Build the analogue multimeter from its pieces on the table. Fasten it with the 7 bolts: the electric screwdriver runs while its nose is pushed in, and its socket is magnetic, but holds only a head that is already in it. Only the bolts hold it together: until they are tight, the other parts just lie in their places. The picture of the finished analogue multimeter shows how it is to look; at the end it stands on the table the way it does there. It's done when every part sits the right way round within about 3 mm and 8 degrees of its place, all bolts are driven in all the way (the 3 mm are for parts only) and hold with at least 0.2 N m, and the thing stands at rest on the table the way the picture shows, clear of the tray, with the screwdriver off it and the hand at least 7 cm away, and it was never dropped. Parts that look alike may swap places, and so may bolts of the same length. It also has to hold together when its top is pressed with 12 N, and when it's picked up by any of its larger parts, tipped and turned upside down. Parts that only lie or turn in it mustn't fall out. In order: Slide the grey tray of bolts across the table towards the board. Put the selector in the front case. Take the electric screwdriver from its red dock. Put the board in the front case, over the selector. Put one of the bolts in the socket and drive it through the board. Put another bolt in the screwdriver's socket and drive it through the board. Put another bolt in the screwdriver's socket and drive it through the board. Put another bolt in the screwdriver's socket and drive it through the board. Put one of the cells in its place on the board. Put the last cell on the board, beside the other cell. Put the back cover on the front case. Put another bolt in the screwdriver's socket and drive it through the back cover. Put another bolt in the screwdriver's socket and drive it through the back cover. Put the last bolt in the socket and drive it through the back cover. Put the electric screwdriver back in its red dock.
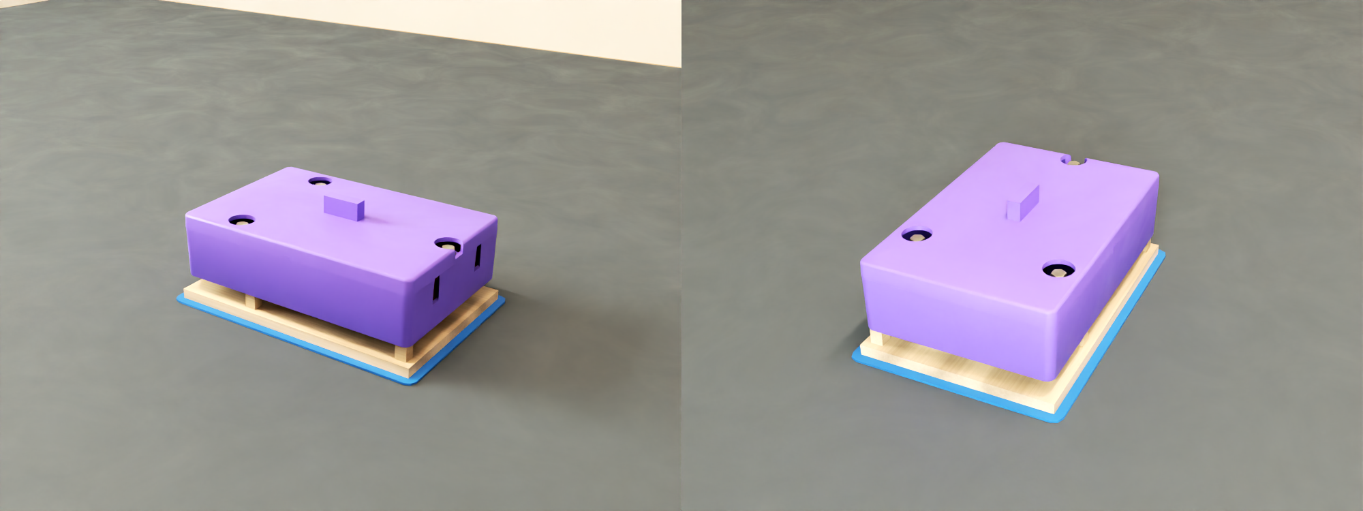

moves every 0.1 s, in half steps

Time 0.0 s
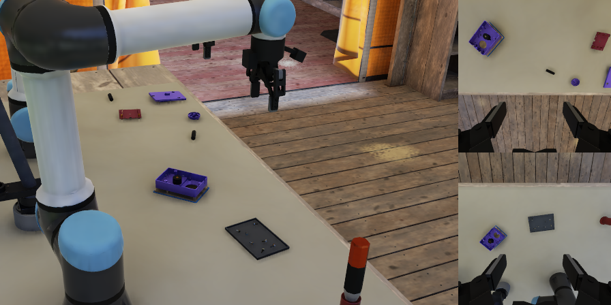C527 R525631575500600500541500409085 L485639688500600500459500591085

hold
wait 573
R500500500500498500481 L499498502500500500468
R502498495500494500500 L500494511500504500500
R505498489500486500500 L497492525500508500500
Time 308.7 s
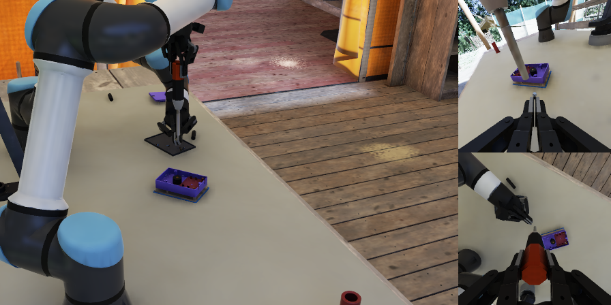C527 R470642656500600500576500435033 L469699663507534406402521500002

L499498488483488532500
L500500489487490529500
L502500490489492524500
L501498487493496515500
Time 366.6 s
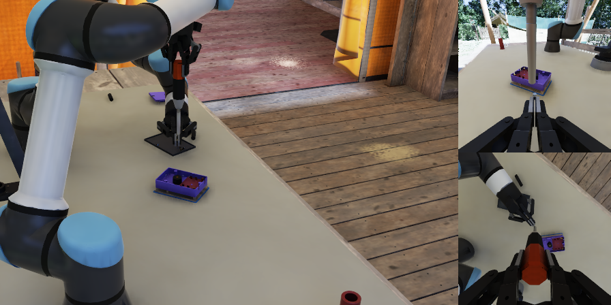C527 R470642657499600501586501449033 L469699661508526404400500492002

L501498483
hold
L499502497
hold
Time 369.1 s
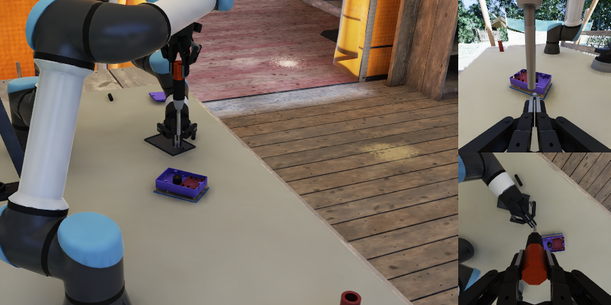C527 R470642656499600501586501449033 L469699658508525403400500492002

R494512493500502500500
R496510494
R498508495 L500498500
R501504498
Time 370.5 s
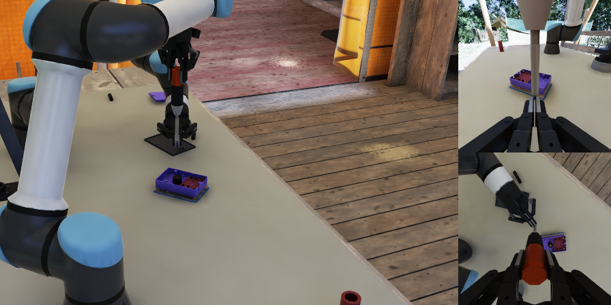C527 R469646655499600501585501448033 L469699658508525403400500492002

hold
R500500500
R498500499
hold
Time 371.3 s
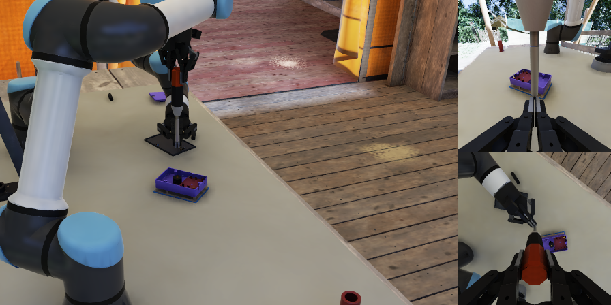C527 R470646655499600501582501443033 L469699658508525404400500492002

R500500500500518500500
R502500501500518500500
R502498501500514500500 L500500500
R500498500500508500500
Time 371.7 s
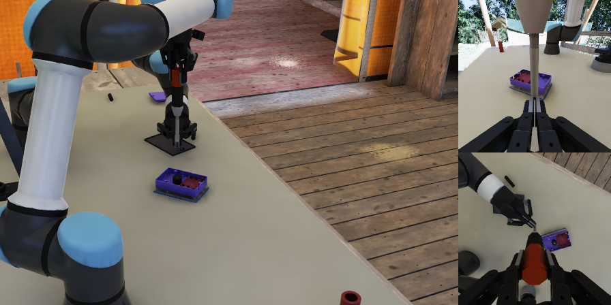C527 R470647655499600501575501433033 L469699658508525403400500492002

hold
hold
hold
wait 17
L500500500500500500505
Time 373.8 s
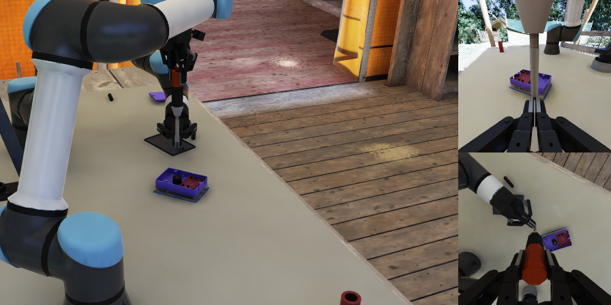C527 R470647655499600501574501432033 L469699658508525403400500492001

L500500500500500500504
hold
R500494500 L500500504
R500486500 L500498511
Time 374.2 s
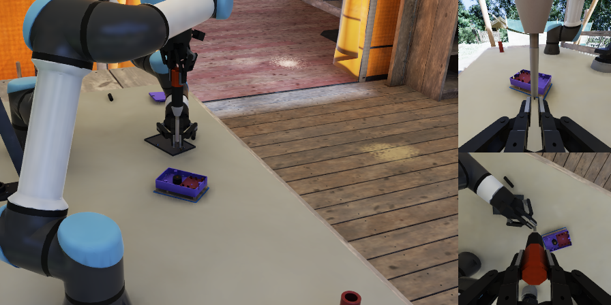C527 R470647655500600501574501432033 L469699659508525403400500492010

R507482484 L500498515506498507500
R518482455 L499498517515496515500
R528490432 L499500517521492522500
R532500418 L499502517523492526500
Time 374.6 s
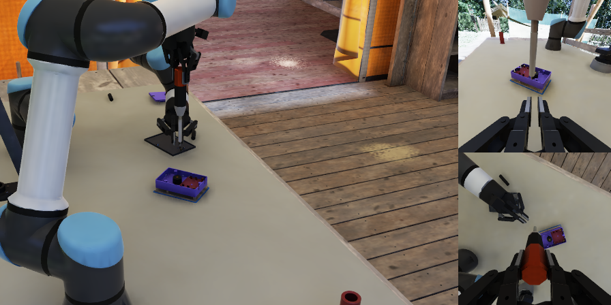C527 R473644647500600502574501433033 L469699662508534406401491489010

R535510413 L499502517525490527500
R536510409 L499502517527488528500
R535510408 L498502519528488526500
R535512408 L498502519526486525500
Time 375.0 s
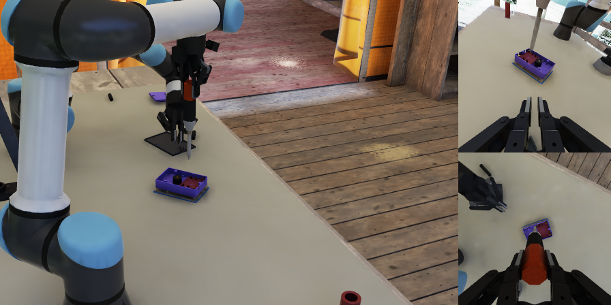C527 R481647627499600502574502432033 L469699666506552415406474478010

R532516420 L496502518527484523500
R526522433 L496502518527484523500
R519522454 L498502519527484523500
R509520475 L497504521528482521500
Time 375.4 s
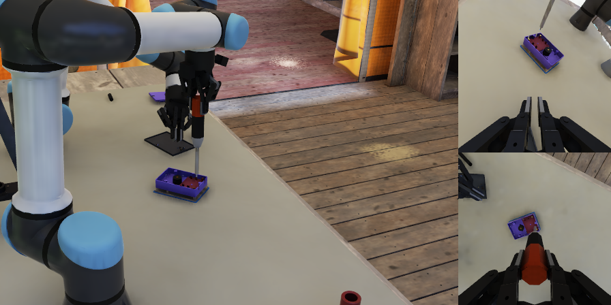C527 R487651613499600502574502432033 L468700670505568427415464461010

R504514491 L497502521529482519500
L496502518527480519500
R500500500 L496504518527480519500
L496506518527478519500
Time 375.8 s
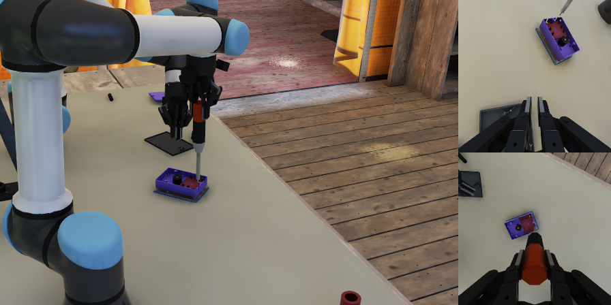C527 R487654611500600501574501432033 L467701675503582442428462442010

R500498500 L498504519528478517500
L497504521528478515500
L497506521528478515500
L498506519527476512500
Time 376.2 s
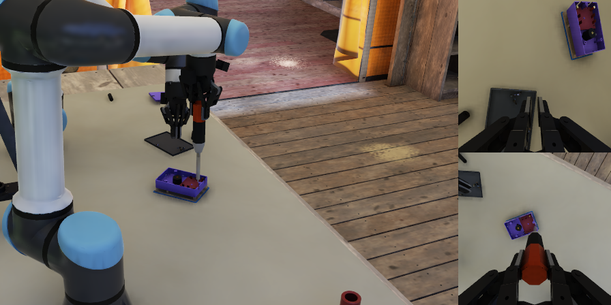C527 R487654611500600501574501432033 L467702679501592461444468424010

L499506517528476510500
L497508516528476510500
L498512514529476509500
L497514516527474508500
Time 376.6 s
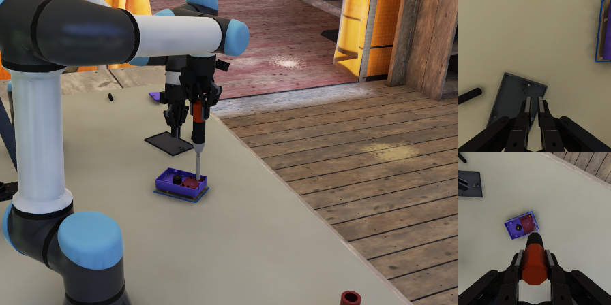C527 R487654611500600501574501432033 L466704683499598480462481410010

L499512513526476505500
L499512508524478504500
L498510504521484503500
L499508502514488502500
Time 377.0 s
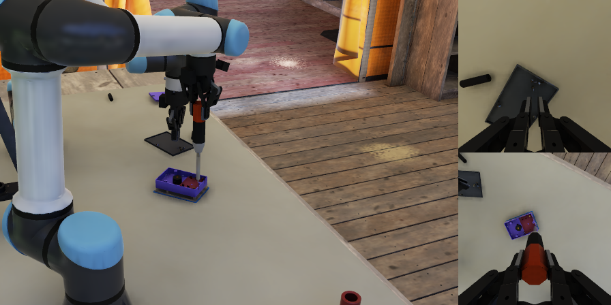C527 R487654611500600501574501432033 L466706685497600497478497403010

hold
L500504500502498501500
L500502500
hold
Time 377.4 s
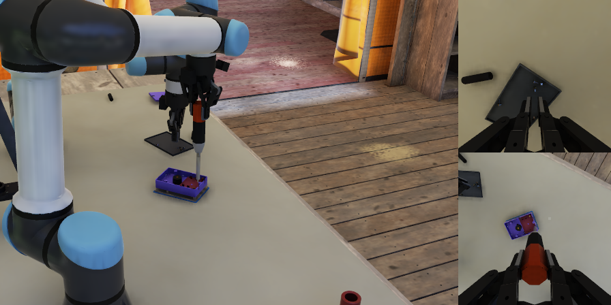C527 R487654611500600501574501432033 L466707685497600500481499402010

hold
hold
hold
hold
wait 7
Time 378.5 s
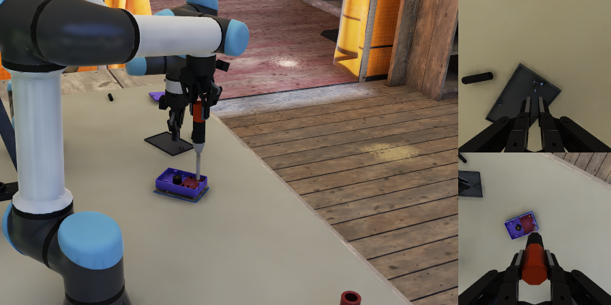C527 R487654611500600501574501432033 L466707685497600500480499402010

R498506499
R496514498
R497516497
R499512497
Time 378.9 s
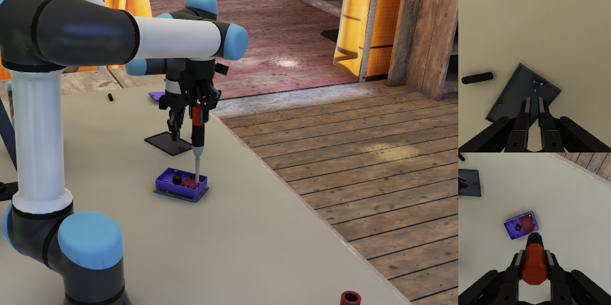C527 R487656611500600501574501432033 L466707685497600500480499402010

R498510499
R499508502
R502504501
R500504500
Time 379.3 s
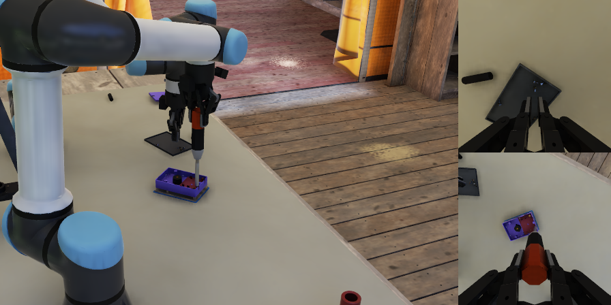C527 R487659611500600501574501432033 L466707685497600500480499402010

R500502500
R500502500
R501504498
R501504498
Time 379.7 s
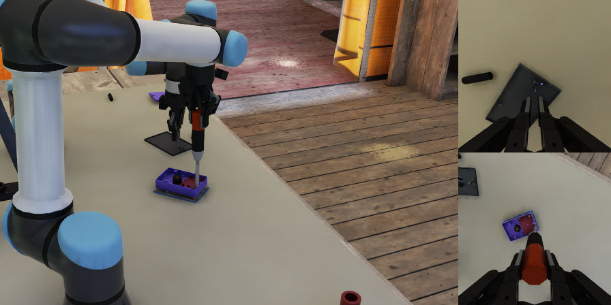C527 R487660611500600501574501432033 L466707685497600500480499402010

hold
hold
R500498500
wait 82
R500502500
R500506500
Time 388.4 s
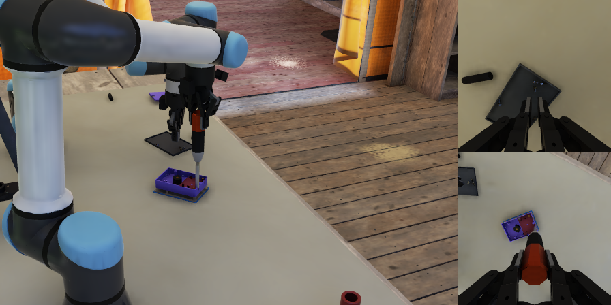C527 R487660611500600501574501432033 L466707685497600500480499402010

R500508500
R500508500
hold
R500506500
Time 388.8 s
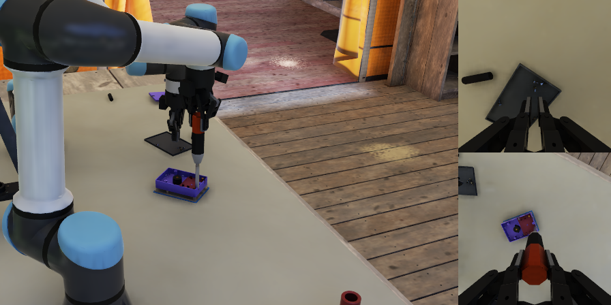C527 R487661611499600501574501432033 L466707685497600500480499402010

hold
hold
hold
hold
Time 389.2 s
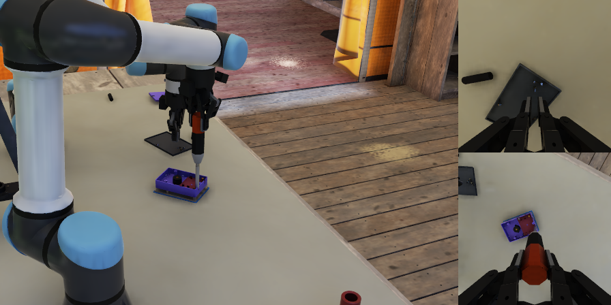C527 R487661611500600501574501432033 L466707685497600500480499402010

hold
R500506500 L500502500
L500506500
R500508500 L498510499
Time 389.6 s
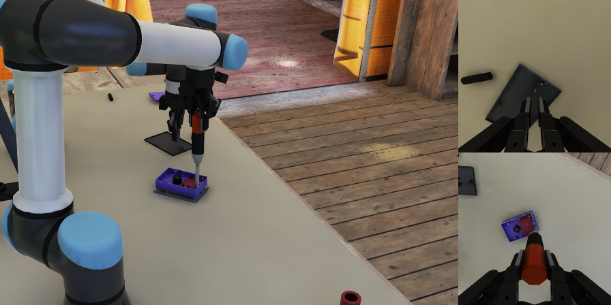C527 R487662611499600501574501432033 L466708685497600500480499402010

L498512499
L498512499
L500512500
L500510500
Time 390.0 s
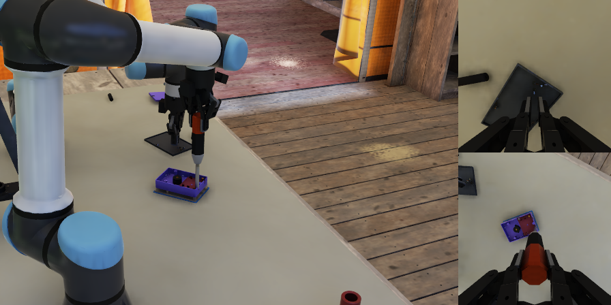C527 R487662611499600501574501432033 L466710685497600500480499402010

L500510500
R500508500 L500510500
L500512500
L500510500
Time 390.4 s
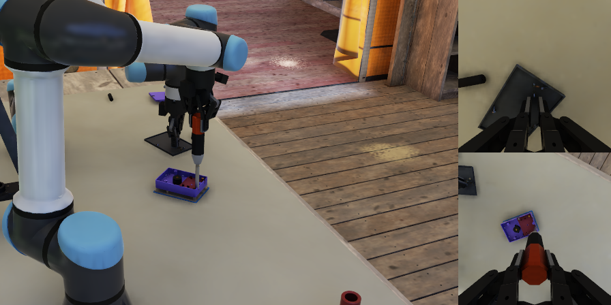C527 R487662611499600501574501432033 L466713685497600500480499402010

L502506501
L502504501
L500504500
R500508500
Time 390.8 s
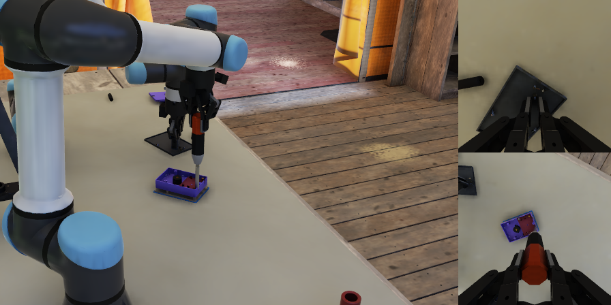C527 R487662611499600501574501432033 L466714685497600500480499402010

L500502500
L500504500
L500500500
hold
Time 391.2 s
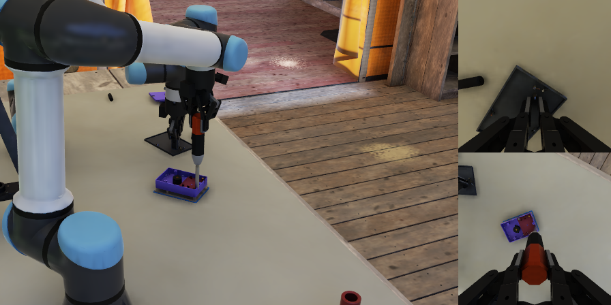C527 R487662611499600501574501432033 L466714685497600500480499402010

hold
hold
hold
hold
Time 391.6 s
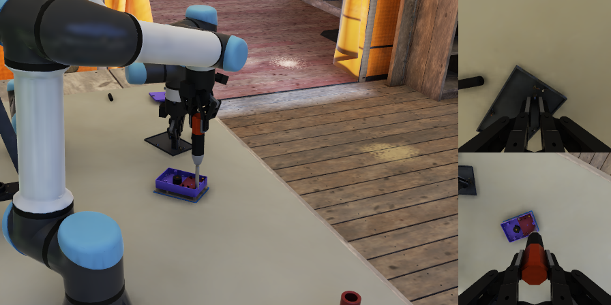C527 R487662611499600501574501432033 L466714685497600500480499402010

hold
hold
hold
hold
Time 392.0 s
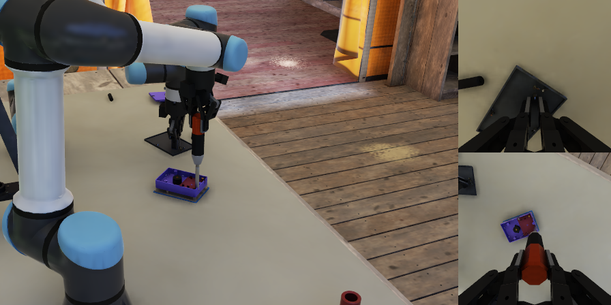C527 R487662611499600501574501432033 L466714685497600500480499402010

R501508498
hold
R500506500
hold
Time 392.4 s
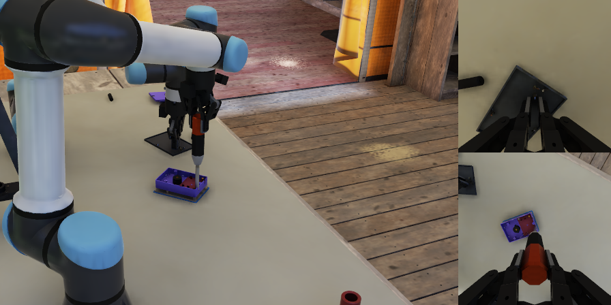C527 R487663611499600501574501433033 L466714685497600500480499402010

R500508500
hold
hold
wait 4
L500500500500500500490
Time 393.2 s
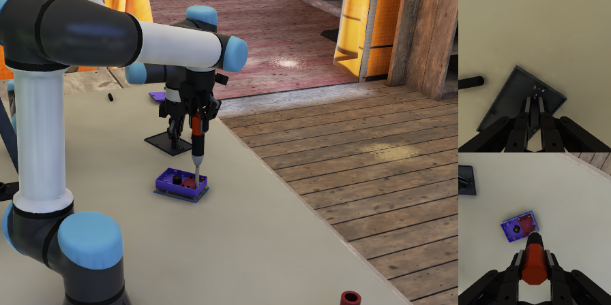C527 R487663611499600501574501432033 L466714685497600500480499402010

hold
hold
hold
hold
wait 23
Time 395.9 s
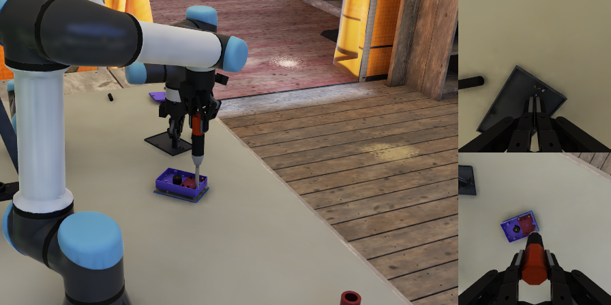C527 R487663611499600501574501432033 L466714685497600500480499402002

R499506497501496498500
R501504498501490498500
R501472498498490499500
R501430498498494499500
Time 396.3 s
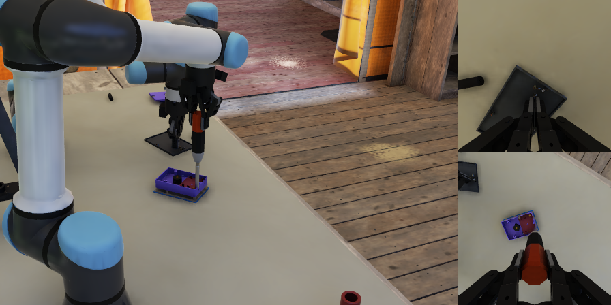C527 R487659611499600501577501437033 L466714685497600500480499402002

R499426497
R500452500
R500484500
hold
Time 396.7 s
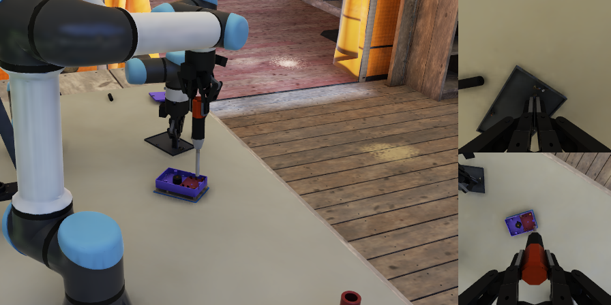C527 R487650610500600500578500437033 L466714685497600500480499402002

hold
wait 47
R498490505 L500492500
R497476512500502500500 L498480499
R489468530500504500500 L498476499495506498500
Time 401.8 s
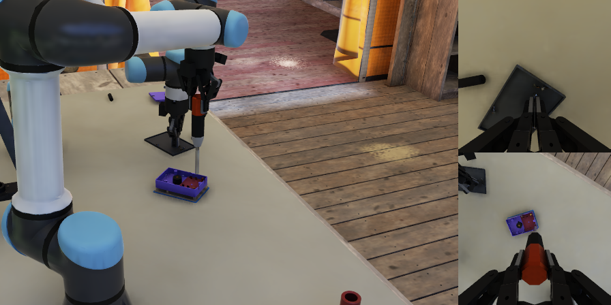C527 R486648612500600500577500437033 L466712685497600500480499402002

R479466556500506500500 L501478498486516498500
R473472575500506500500 L502482496477522498500
R470476585502508501500 L502480496474524495500
R470484587502508501500 L500480496474524495500
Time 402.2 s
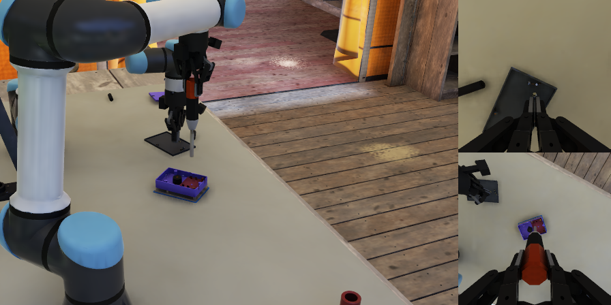C527 R481642626500600500574500433033 L466707684499599486466487407002

R471488590502506501500 L501480494473524492500
R471490590500506500500 L501480492473524492500
R472488586502508501500 L501482492474524490500
R475490574502506501500 L502482490474522490500
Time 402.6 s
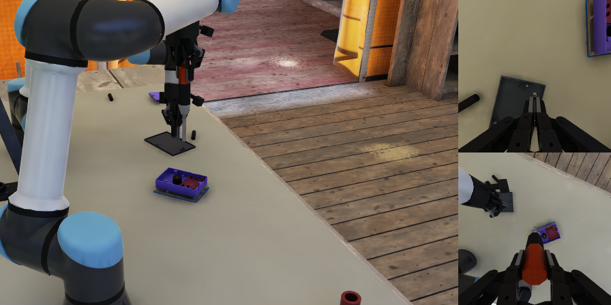C527 R475640646500600500570500429033 L466703683501595468449473419002

R478494563502506501500 L502484486473522488500
R485502544 L503488484473522488500
R492510527501502498500 L504492482473522486500
R497510512 L505494480474522484500
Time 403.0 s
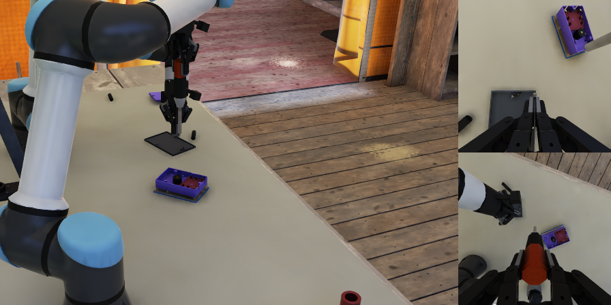C527 R471640656500600500568500427033 L467700679503587450433464435002

L503496479474522484500
L503498479474520484500
L503500479475518482500
L503500479476518480500
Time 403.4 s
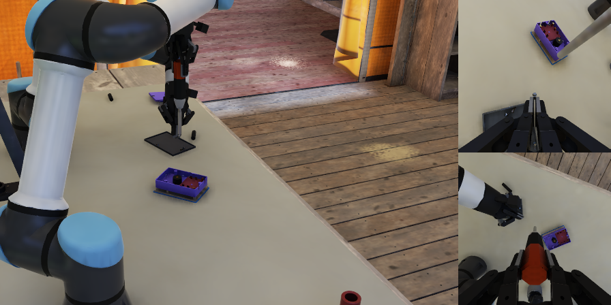C527 R471641656500600501568500427033 L467699675504575434420463453002

L503502479474518480500
L505502480474516480500
L505500478474516480500
L505498478475514478500
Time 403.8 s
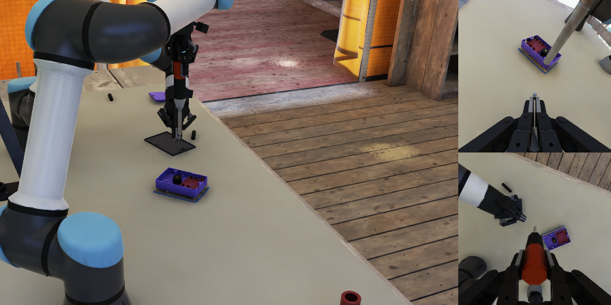C527 R471641656500600501568500427033 L468700670506561421409470470002

L503500479476514476500
L501500478476512476500
L501500478475512478500
L502498481476510476500
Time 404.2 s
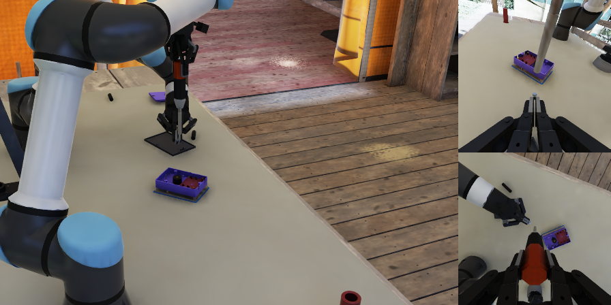C527 R471641656500600501568500427033 L469699665507545411403483484002

L502498481477510474500
L503498484478508477500
L502500486480506480500
L501500483486504487500
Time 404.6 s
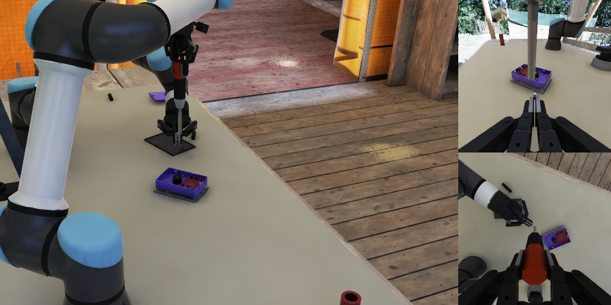C527 R471641656500600501568500427033 L469699662508529405400498491002

L502500481
L502500486
hold
L499500497
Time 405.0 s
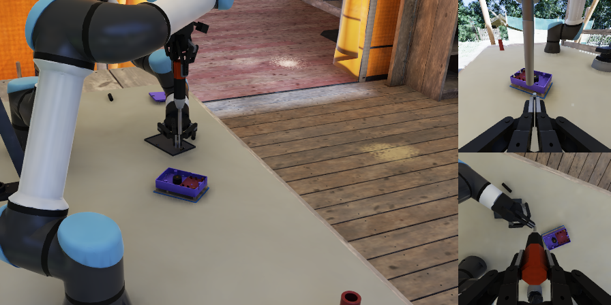C527 R471641656500600501568500427033 L470699659508527404400500492002

hold
hold
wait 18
R498502499500502500500
R495512498
